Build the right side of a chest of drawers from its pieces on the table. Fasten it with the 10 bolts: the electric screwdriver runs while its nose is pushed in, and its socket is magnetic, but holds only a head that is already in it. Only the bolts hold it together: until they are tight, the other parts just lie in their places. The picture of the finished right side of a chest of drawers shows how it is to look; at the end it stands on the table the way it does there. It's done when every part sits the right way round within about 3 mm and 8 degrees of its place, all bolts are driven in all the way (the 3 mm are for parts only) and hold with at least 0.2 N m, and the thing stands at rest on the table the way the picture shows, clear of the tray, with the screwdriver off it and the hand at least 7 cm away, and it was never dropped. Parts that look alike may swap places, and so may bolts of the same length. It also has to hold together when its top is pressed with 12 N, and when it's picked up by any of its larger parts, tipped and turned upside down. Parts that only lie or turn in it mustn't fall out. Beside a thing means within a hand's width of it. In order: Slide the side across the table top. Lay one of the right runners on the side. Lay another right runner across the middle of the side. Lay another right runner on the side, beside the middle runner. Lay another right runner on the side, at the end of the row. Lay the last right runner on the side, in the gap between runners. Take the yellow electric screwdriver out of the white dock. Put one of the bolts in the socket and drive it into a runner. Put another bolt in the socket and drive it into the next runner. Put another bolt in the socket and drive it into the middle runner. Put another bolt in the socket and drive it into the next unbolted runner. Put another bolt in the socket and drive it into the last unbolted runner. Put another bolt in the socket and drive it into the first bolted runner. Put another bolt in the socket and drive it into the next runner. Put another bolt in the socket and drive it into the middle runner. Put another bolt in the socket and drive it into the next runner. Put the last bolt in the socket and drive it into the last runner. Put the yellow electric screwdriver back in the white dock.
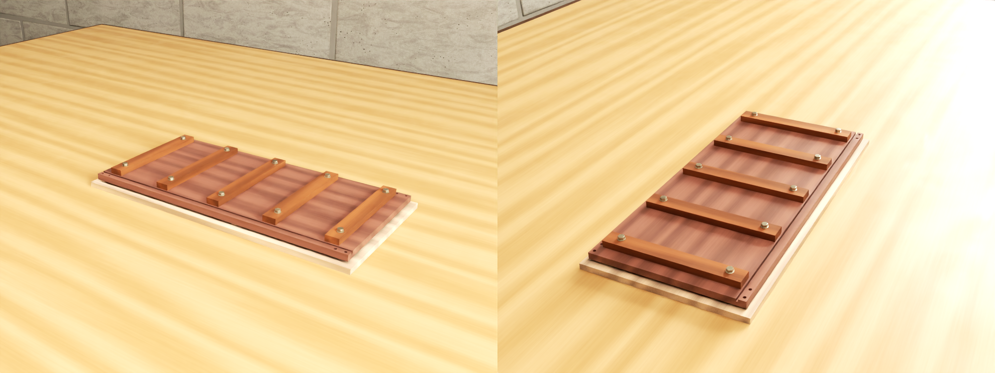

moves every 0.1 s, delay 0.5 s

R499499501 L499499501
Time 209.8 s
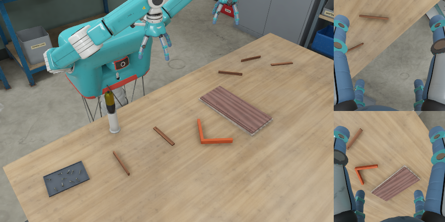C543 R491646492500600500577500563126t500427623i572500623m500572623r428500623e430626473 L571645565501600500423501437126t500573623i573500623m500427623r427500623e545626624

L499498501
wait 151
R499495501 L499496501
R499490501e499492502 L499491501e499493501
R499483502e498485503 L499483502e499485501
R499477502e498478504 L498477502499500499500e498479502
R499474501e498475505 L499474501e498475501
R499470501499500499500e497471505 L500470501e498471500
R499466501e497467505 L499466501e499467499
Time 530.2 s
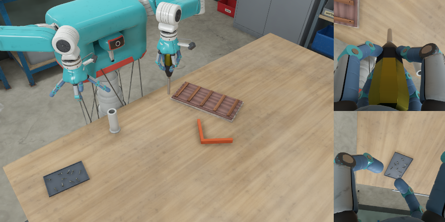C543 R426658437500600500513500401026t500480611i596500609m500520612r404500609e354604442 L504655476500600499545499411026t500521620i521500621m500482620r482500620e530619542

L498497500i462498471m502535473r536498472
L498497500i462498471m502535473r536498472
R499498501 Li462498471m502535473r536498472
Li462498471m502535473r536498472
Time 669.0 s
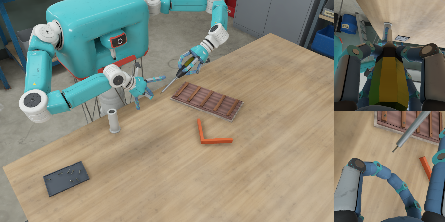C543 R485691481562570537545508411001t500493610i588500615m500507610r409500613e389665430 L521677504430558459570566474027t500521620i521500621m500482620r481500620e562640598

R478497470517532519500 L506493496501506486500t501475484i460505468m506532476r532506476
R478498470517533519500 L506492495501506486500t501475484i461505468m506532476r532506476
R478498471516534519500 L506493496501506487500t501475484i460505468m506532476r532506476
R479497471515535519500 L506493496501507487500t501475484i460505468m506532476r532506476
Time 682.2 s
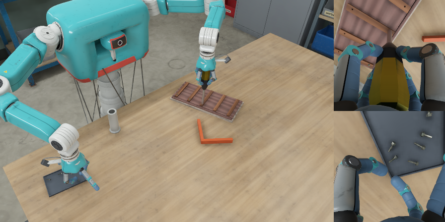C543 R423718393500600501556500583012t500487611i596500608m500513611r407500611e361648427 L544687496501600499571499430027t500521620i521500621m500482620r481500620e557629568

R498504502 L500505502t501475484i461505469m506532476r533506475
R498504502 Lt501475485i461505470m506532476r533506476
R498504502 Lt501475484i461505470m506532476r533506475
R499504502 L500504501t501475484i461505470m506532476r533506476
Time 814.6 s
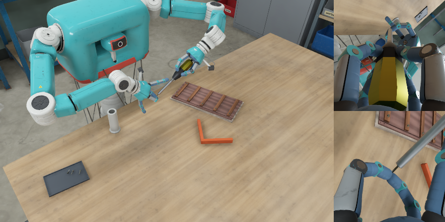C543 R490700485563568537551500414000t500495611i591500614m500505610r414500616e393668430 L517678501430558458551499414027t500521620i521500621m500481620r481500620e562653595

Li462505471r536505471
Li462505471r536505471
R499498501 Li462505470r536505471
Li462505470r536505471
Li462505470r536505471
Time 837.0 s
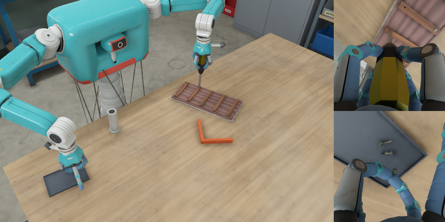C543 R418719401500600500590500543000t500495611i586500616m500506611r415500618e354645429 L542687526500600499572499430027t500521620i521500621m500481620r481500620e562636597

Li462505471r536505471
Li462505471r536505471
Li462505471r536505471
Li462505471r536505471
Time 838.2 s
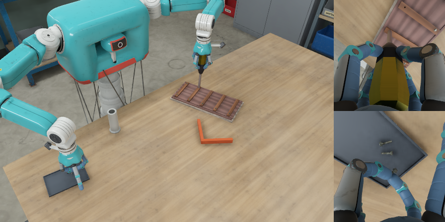C543 R418719401500600500590500543000t500495611i586500616m500506611r414500617e354645429 L542687526500600499572499430027t500521620i521500621m500481620r481500620e562636597

Li462505471r536505471
Li462505471r536505471
Li462505471r536505471
Li462505471r536505471
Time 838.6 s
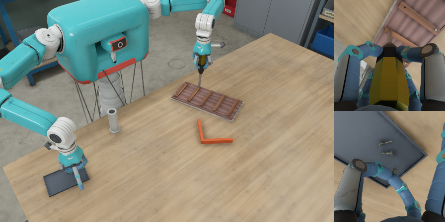C543 R418719401500600500590500543000t500495611i586500616m500506611r414500617e354645429 L542687526500600499572499430027t500521620i521500621m500481620r481500620e562636597

Li462505471r536505471
Li462505471r536505471
R500497500 Li462505471r536505471
R500495500 Li462505471r536505471
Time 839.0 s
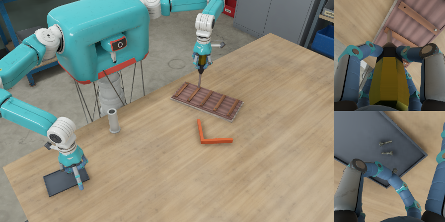C543 R418719401500600500590500543000t500495611i586500616m500506611r414500616e354645429 L542687526500600499572499430027t500521620i521500621m500481620r481500620e562636597

R501488501 L499504501i462505471r536505471
R502480502500498500500 Li462505471r536505471
R505473505501493499500 L498504501i462505471r536505471
R509470510501485498500 Li462505471r536505471
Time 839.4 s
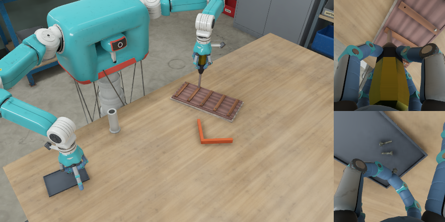C543 R418719401500600500590500543000t500495611i586500616m500506611r414500616e354645429 L542687526500600499572499430027t500521620i521500621m500481620r481500620e562636597

R513471515502475496500 L499502501i462505471r536505471
R516475520502467494500 L499500501i462505471r536505471
R519477523501462493500 L499499501i462505471r536505471
R520479525500460492500 L500499502500500501500i462505471r536505471
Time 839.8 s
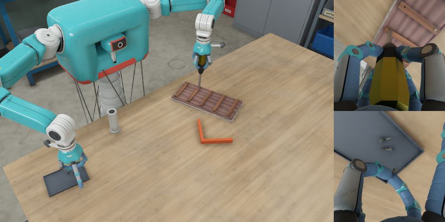C543 R419715401500600500590500544000t500495611i586500616m500506611r414500616e353643429 L542687526500600499572499430027t500521620i521500621m500481620r481500620e562636597

R520479525500459492500 L503499503499500503500i462505471r536505471
R521479525499459491500t500501499 L506499504497500505500i462505471r536505471
R521480525498459490500 L508500505496500507500i462505471r536505471
R520480526497459490500 L508501506496500508500i462505471r536505471
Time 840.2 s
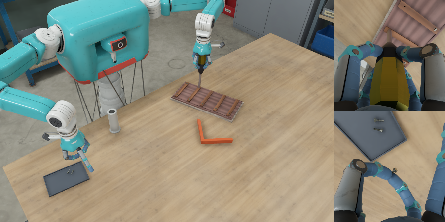C543 R423704406504600503575495566000t500495611i586500616m500506611r413500616e353640429 L542687526500600499572499430027t500521620i521500621m500481620r481500620e562635596

R519482525496459489500t500502499e506497498 L508502506496500508500i462505471r536505471
R520486525495460488500 L509501507495500508500i462505471r536505471
R521491526494460488500 L509502507495500508500i463505471r536505471
R521496527493460488500 L509503507495500508500i463505471r536505471
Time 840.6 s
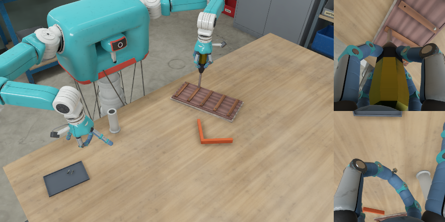C543 R433695418514599509516489598000t500495611i586500616m500506611r413500616e354639429 L543686527497600497572500430027t500521620i521500621m500481620r481500620e562635599

R521498526492461487500 L509503506495500508500i463505471r536505471
R521498526491461486500 L509503506495500508500i463505471r536505471
R521497525490462486500 L508504506496500508500i463505471r536505471
R521498525490462485500 L508504506496501508500i463505471r536505471
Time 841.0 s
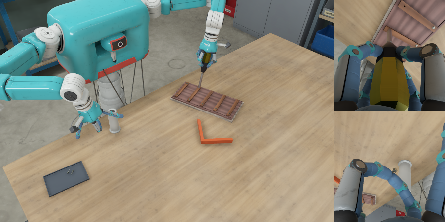C543 R442688429523596514456498590000t500495611i586500616m500506611r413500616e357638428 L547686529485599491571504430027t500521620i521500621m500481620r481500620e561635606

R520499525489462485500 L509503506495501508500i463505471r536505471
R519499526488463484500 L508501507495500508500i463505471r536505471
R519498526487464484500e515509498 L507497506496500507500i463505471r536505471
R520498526486464483500 L506492505496500506500i462505471r536505471
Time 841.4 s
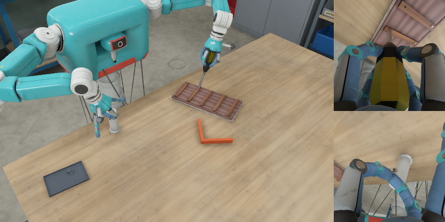C543 R451687440531593519415519549000t500495611i586500616m500506611r413500616e362642427 L551687531474595484571507430027t500521620i521500621m500481620r481500620e560636612

R521498525485464483500 L504486503497500505500i462505471r536505471
R521498525484464482500 L502482501498499503500i462505471r536505471
R520499525484465482500 L497483497499498503500i462505471r536505471
R521500525483466481500 L492485493500496505500i462505471r536505471
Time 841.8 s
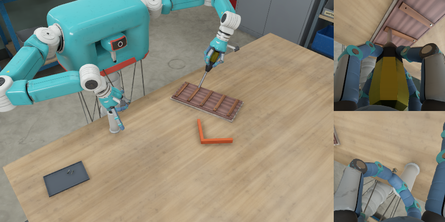C543 R460687451540589524410542493000t500495611i586500616m500506611r413500616e368647426 L555689534464591478569511429027t500521620i521500621m500481620r481500620e559637616

R522501525482467481500 L485489487501494508500i462505471r536505471
R522502526482468480500 L480493482501491510500i462505471r536505471
R521507526481468480500 L477495479501490512500i462505471r536505471
R520516527480469480500e520514505 L475496479501489513500i462505471r536505471
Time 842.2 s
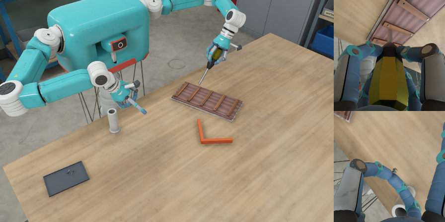C543 R469687461547583528440554441000t500495611i586500616m500506611r413500616e376652425 L556685535457587474569513428027t500521620i521500621m500481620r481500620e558637618

R519521525481472480500 L474497478502489514500i462505471r536505471e503505489
R517524521482475482500 L473497478502490515500i462505471r536505471
R512521516486481486500 L473497477502491515500i462505471r536505471
R507513511491488491500 L474498477502491514500i462505471r536505471
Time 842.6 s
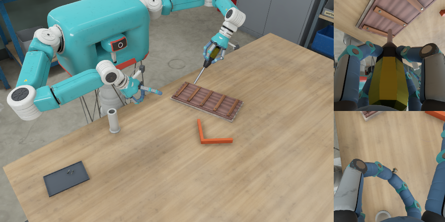C543 R478688471554578532486546412000t500495611i586500616m500506611r413500616e384658426 L552681530452583472572519434027t500521620i521500621m500481620r481500620e559638615

R503506505495494495500 L475497479503492512500i462505471r536505471
L476496481502494510500i462505471r536505471
L477495483501496507500i462505471r536505471
L478494486501498504500i462505471r536505471
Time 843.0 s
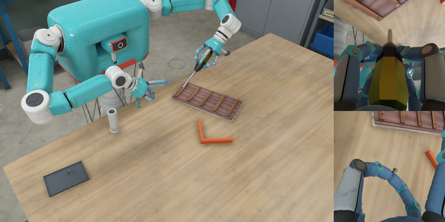C543 R488697482561570537540512409000t500495611i586500616m500506611r413500616e392665429 L540680519440571464576538448027t500521620i521500621m500481620r481500620e561641610

L480494488500499502500i462505471r536505471
L482494490i462505471r536505471
L486495493i462505471r536505471
L490496495i462505471r536505471
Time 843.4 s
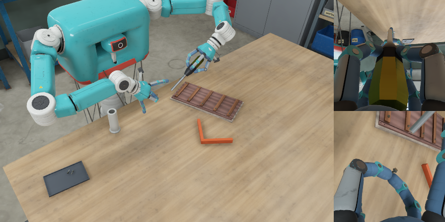C543 R490701485563568538551500414000t500495611i586500616m500506611r413500616e394668430 L529680510432561459573554458027t500521620i521500621m500481620r481500620e562646604

L493497497i462505471r536505471
L496497498i462505471r536505471
L498497500i462505471r536505471
Li462505471r536505471
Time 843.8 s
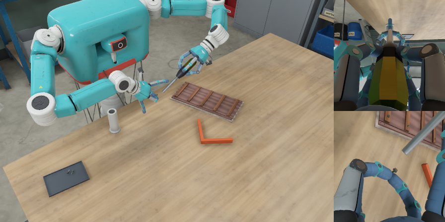C543 R490701485563568538551500414000t500495611i586500616m500506611r413500616e394668430 L520678504430558458571557460027t500521620i521500621m500481620r481500620e562647599

Li462505471r536505471
Li462505471r536505471
Li462505471r536505471
Li462505471r536505471
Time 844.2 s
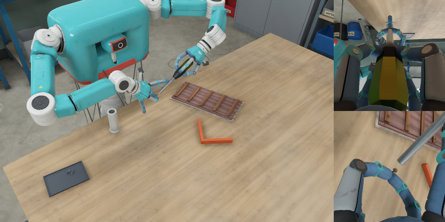C543 R490701485563568538551500414000t500495611i586500616m500506611r413500616e394668430 L517678502430558458572557460027t500521620i521500621m500481620r481500620e562647596

Li462505471r536505471
Li462505471r536505471
Li462505471r536505471
Li462505471r536505471
Li462505471r536505471
Li462505471r536505471
Li462505471r536505471
Li462505471r536505471
Li462505471r536505471
Li462505471r536505471
Li462505471r536505471
Li462505471r536505471
Li462505471r536505471
Li462505471r536505471
Li462505471r536505471
Li462505471r536505471
Li462505471r536505471
Li462505471r536505471
Li462505471r536505471
Li462505471r536505471
Li462505471r536505471
Li462505471r536505471
Li462505471r536505471
Li462505470r536505471
Li462505470r536505471
Li462505471r536505471
Li462505471r536505471
Li462505471r536505471
Li462505471r536505471
Li462505470r536505471
Li462505470r536505471
Li462505471r536505471
Li462505471r536505471
Li462505471r536505471
L499498500504497502500i462505471r536505472
L498497499510491506500i462505471r536505472
L497497498512490507500i462505471r536505471
L496498498510492506500i462505471r536505471
L496499498507495504500i462505471r536505471
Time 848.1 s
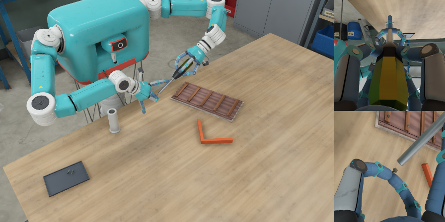C543 R490701485563568538551500414000t500495611i586500616m500506611r412500615e394668430 L517678502430558458572557460027t500521620i521500621m500481620r481500620e562647596

L496500498i462505471r536505472
L496500499500499500500i462505471r536505472
L496500499i462505471r536505472
L497500500498502498500i462505471m500533475r536505471
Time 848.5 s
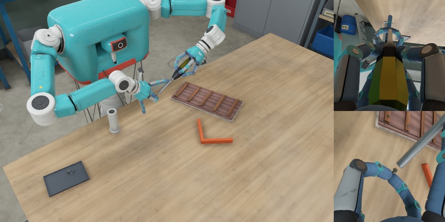C543 R490701485563568538551500414000t500495611i586500616m500506611r412500615e394668430 L516678501430558458570567475027t500521620i521500621m500481620r481500620e562645596

L497500500495505497500i462505471r536505471
L498499500492506496500i462505471r536505471
L499498501490507495500i462505471r536505471
L499497501495504497500i462505471r536505471
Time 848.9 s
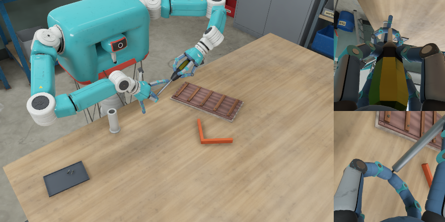C543 R490701485563568538551500414000t500495611i586500616m500507611r412500615e394668430 L515679500430558458569569481027t500521620i521500621m500481620r481500620e562645594

L499498501503498501500i462505471r536505471
L499497500509492505500i462505471r536505471
L499497500513489508500i462505471r536505471
L499497500515488509500i462505471r536505471
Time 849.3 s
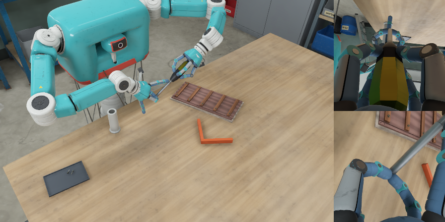C543 R490701485563568538551500414000t500495611i586500616m500507611r411500615e393668430 L514679500430558458571564471027t500521620i521500621m500481620r481500620e562647594

L500498500514488509500i462505471r536505471
L500498501i462505471r536505471
L499498501498502499500i462505471r536505471
L499497501490508494500i463505471r536505471
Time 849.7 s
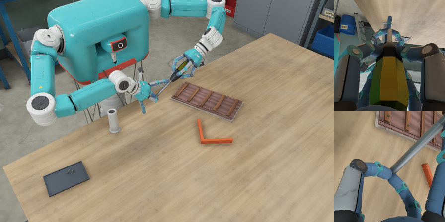C543 R490701485563568538551500414000t500495611i586500616m500507611r411500615e393668430 L514679500431559458570568478027t500521620i521500621m500481620r481500620e562646594

L500498501486511492500i462505471r536505471
L500498501486511492500i462505471r536505471
L499498501489509493500i462505471r536505471
L499497500493506496500i462505471r536505471
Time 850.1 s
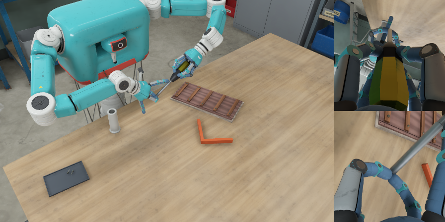C543 R490701485563568538551500414000t500495611i586500616m500507611r411500615e393668430 L514680500430558458565576497027t500521620i521500621m500481620r481500620e562644594

Li462505471r536505471
Li462505471r536505471
L499497501i462505471r536505471
Li462505471r536505471
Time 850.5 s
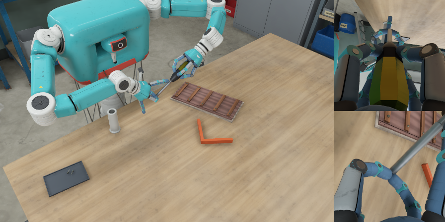C543 R490701485563568538551500414000t500495611i586500616m500507611r411500615e394668430 L514680500430558458571566474027t500521620i521500621m500481620r481500620e562647594

Li462505471r536505471
Li462505471r536505471
Li462505471r536505471
Li463505471r536505471
Li463505471r536505471
Li462505471r536505471
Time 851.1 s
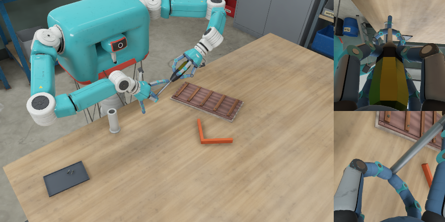C543 R490701485563568538551500414000t500495611i586500616m500507611r411500615e394668430 L514679500430558458571563469027t500521620i521500621m500481620r481500620e562647594

Li462505471r536505471
Li463505471r536505471
Li463505471r536505471
Li463505471r536505471
L500497501i463505471r536505471
L502496502i463505471r536505471
L503494503i462505471r536505471
R499498501 L504493504i462505471r536505471
L506492505i463505471r536505471
L507493505i463505471r536505471
L506494505i463505471r536505471
L504495504i462505471r536505471
Rm500498499 Li462505471r536505471
Li463505471r536505471
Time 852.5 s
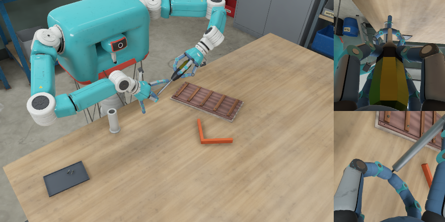C543 R490701485563568538551500414000t500495611i586500616m500507611r411500615e394668430 L515678501430558458571563469027t500521620i521500621m500481620r481500620e562647595

L499498501i463505471r536505471
Li463505471r536505471
Li462505471r536505471
Li462505471r536505471
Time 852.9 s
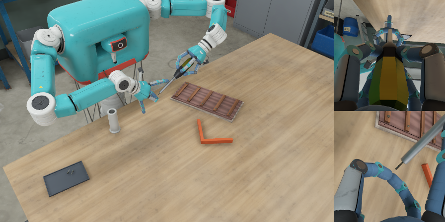C543 R490701485563568538551500414000t500496610i586500616m500505610r411500615e394668430 L518677502430558458571563469027t500521620i521500621m500481620r481500620e562646597

Li463505471r536505471
Li463505471r536505471
Li463505471r536505471
Li463505471r536505471
Li463505471r536505471
Li463505471r536505471
Li463505471r536505471
Li463505471r536505471
Li463505471r536505471
Li463505471r536505471
Li463505471r536505471
Li463505471r536505471
Li463505471r536505471
Li463505471r536505471
Li463505471r536505471
Li463505471r536505471
Li463505471r536505471
Li463505471r536505471
Li463505471r536505471
Li463505471r536505471
Li463505471r536505471
Li463505471r536505471
Li463505471r536505471
Li463505471r536505471
Li463505471r536505471
Li463505471r536505471
R497495499 L501497502i463505471r536505471
R494490497r498500498 L503497503i463505471r536505471
R492480496499500500500t500499500i502500498m500500499r497500497 L506497505i463505471r536505471
R490470495t500495500i507500495m500504500 L509498506500500499500i463505471r536505471
R490460495499499501500t500492501i510500493m500507501r496500497 L513497508500500498500i463505471r536505471
R490455493 L515496509500501496500i463505471r536505471
R488458489498499502500 L515495508500503493500i463505471r536505471
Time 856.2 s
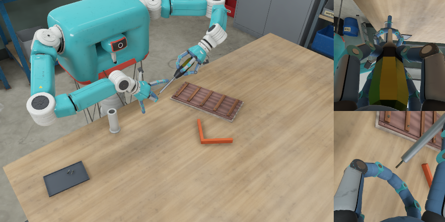C543 R490700485563568538551500414000t500496610i586500616m500505610r411500615e393667430 L519677503430558458571563469027t500521620i521500621m500481620r481500620e562646597

R484466484497499504500i502500498r497500497 L514494507501504490500i463505471r536505471
R478478477495499506500r497500497 L514493506501505488500i463505471r536505471
R473488470494498507500r497500497 L513493507501505487500i463505471r536505471
R469494466494498507500i503500497r494500494 L512493507501506486500i463505471r536505471
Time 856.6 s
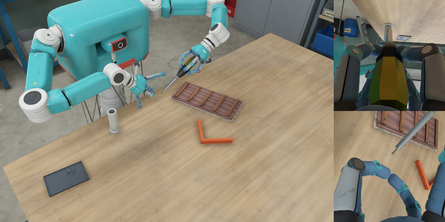C543 R486689482563569537551500414003t500491611i592500612m500508610r411500615e390660427 L523677505431559458572562469027t500521620i521500621m500481620r481500620e562645599

R466497465493498508500r493500494 L512493506502506486500i463505471r536505471
R466499465493497508500 L513494506502506486500i463505471r536505471
R467499465493497508500r497500497 L513494506502507486500i463505471r536505471
R467499465493498509500e473485504 L513493505503507487500i463505471r536505471
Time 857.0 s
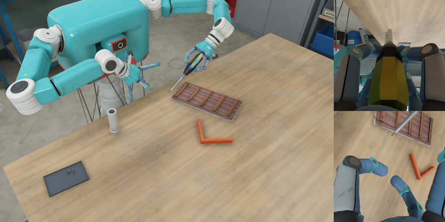C543 R481676477559572536552499415011t500488611i594500610m500512611r408500613e385648425 L528676507436567462577554466027t500521620i521500621m500481620r481500620e562642600

R466498465493498509500 L513492505503507487500i463505471r536505471
R466498464493497509500 L512493506503508487500i463505471r536505471
R466499463493497508500 L512493506503508487500i463505471r536505471
R466501463494497508500 L512494505504508487500i463505471r536505471e499488494
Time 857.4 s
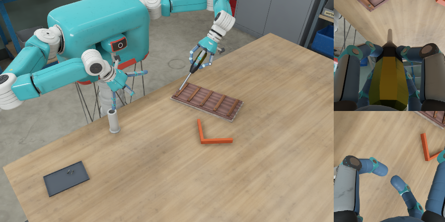C543 R467674462550582529555496417011t500488611i594500610m500512611r406500610e371643425 L535674510448579469583539460027t500521620i521500621m500481620r481500620e562637599

R468505464494498509500 L512494506504508487500i463505471r536505471
R470512468494498508500 L512493506504508488500i463505471r536505471
R472521471495498508500 L513496506505508488500i463505471r536505471
R475525472495498507500 L513494505505508488500i463505471r536505471
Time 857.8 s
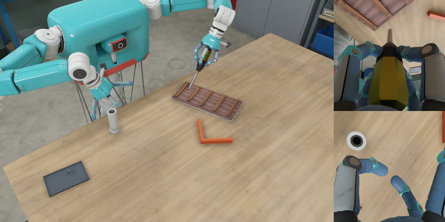C543 R451675444537591522559495420011t500488611i594500610m500512611r404500609e360638427 L542673513464590478584522451027t500521620i521500621m500481620r481500620e562633597

R477529474495498506500 L512493506505508488500i463505471r536505471
R476531474495498506500 L511495506505507490500i463505471r536505471
R475533474495498507500 L509497505505506492500i463505471r536505471
R476533473495498507500 L506501503503504494500i463505471m499533475r536505471
